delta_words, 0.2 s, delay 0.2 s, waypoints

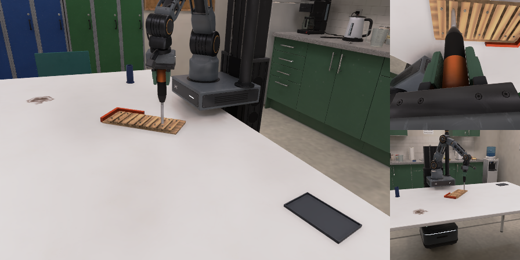R -109 271 1029, 1 99 14, -100 0 3, 33. Base. Camera 469, 1 41 91, 100 -3 0

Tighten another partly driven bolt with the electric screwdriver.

R down 6 ccw 2 close 33 B500500500
